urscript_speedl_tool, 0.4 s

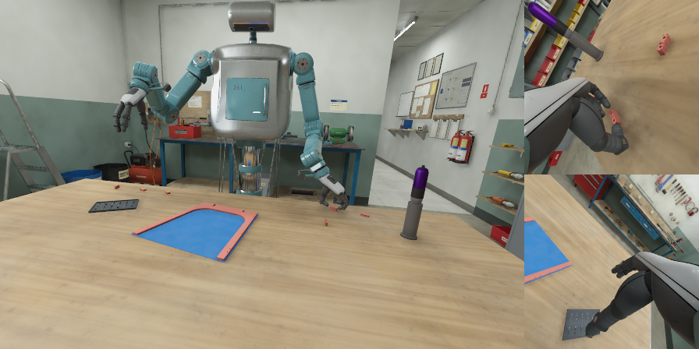R -442 57 842, 0 100 0, -18 0 -98, 96, tips 15 -12 123, 21 106 124, 4 106 125. L 300 345 889, 11 99 11, -79 2 61, 23, tips 17 -20 106, 17 -73 107, 6 -43 74. Base. Camera 353, 1 24 97, 100 -4 0

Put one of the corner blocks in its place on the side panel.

speedl(in_tool([0.000, 0.000, 0.000, 0.00, 0.00, 0.00]), a=5) # right
rq_move(0) # right
set_thumb([0.000, 0.000, 0.000]) # right
set_index([0.000, 0.000, 0.000]) # right
set_middle([0.000, 0.000, 0.000]) # right
speedl(in_tool([0.002, -0.002, 0.004, -0.01, 0.31, 0.00]), a=5) # left
rq_move(192) # left
set_thumb([0.000, 0.000, 0.000]) # left
set_index([0.000, 0.000, 0.000]) # left
set_middle([0.000, 0.000, 0.000]) # left
set_base([0.000, 0.000, 0.000])
